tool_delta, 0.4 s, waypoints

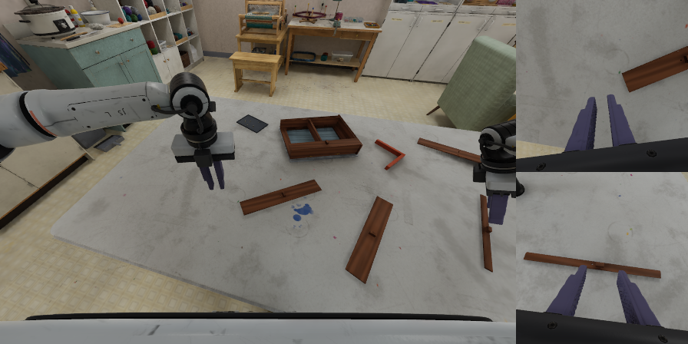R 702 467 237, 45 82 -36, -62 0 -79, 51. L -120 403 293, 0 100 0, 100 0 9, 19. Base. Head 0 50. Camera 550, 0 77 64, 100 0 0

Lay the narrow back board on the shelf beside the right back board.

R500500500500500500496 L500500500499500501500 B500500500
